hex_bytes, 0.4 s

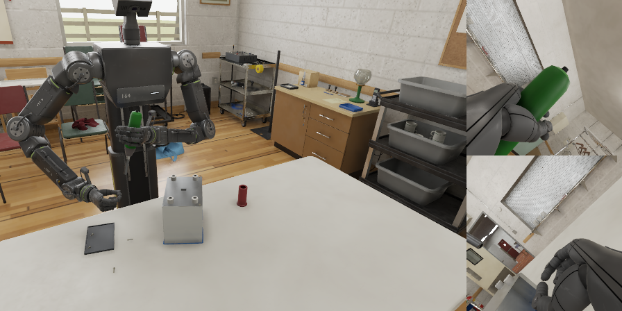R -360 624 902, 97 1 23, 23 0 -97, 0, tips 15 31 90, 16 48 91, 5 37 58, -8 34 51, -18 34 47. L -340 365 901, -79 -35 -50, -57 15 81, 0, tips 14 -45 102, 17 -65 105, 4 -38 104, -10 -50 102, -23 -50 91. Base. Camera 791, 2 44 90, 100 -5 0

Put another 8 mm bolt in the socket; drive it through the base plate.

7E37EE7078496A17E4DBD7F979B80C7ED8637FF8007FA80D8017FE81F7FF8038036DE830795800800800FFF800800800800800800800800800800800800800800800800800800
